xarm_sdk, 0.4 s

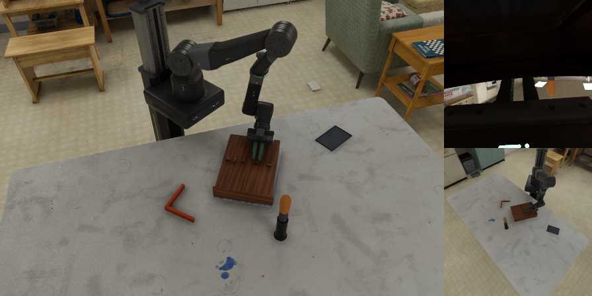R 498 -33 87, 49 -80 -34, 85 52 0, 13. Base. Camera 1118 -838 1172, -50 49 -71, 72 69 -3
arm.set_servo_cartesian([497.9, -33.3, 87.0, -180.0, 70.2, 121.3])
arm.set_gripper_position(100)
base.move(0.0, 0.0, 0.0)

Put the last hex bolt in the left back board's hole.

arm.set_servo_cartesian([504.0, 1.2, 126.1, -170.7, 69.1, 125.4])
base.move(0.1, 0.1, 0.0)
